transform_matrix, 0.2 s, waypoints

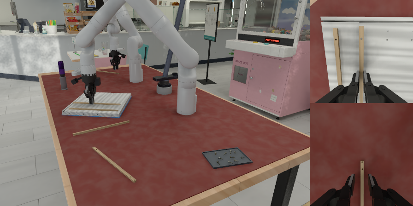R 113 -628 56, 0 0 -100, 79 61 0, 31. L 488 73 57, -1 0 -100, -55 -83 0, 8. Camera 730 1251 489, -44 -82 -36, -88 47 0
right matrix: -0.609 0.793 -0.002 0.113 0.793 0.609 0.001 -0.628 0.002 -0.001 -1.000 0.056; gripper: 0.031
left matrix: 0.835 -0.550 -0.006 0.488 -0.550 -0.835 -0.001 0.073 -0.004 0.004 -1.000 0.057; gripper: 0.008

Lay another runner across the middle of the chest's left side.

right matrix: -0.610 0.792 -0.001 0.114 0.792 0.610 0.002 -0.629 0.002 0.000 -1.000 0.049
left matrix: 0.835 -0.550 -0.006 0.487 -0.550 -0.835 -0.001 0.073 -0.004 0.004 -1.000 0.055; gripper: 0.000
